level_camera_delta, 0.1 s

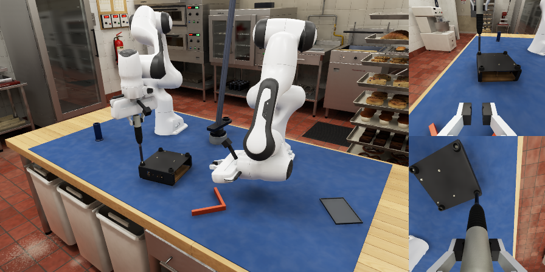R -296 433 1156, -1 100 2, -74 1 -67, 30. L 24 554 977, -88 17 45, 46 0 89, 13. Camera 717, -1 40 91, 100 3 0

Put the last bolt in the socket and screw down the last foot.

R500506500500500500470 L500500500
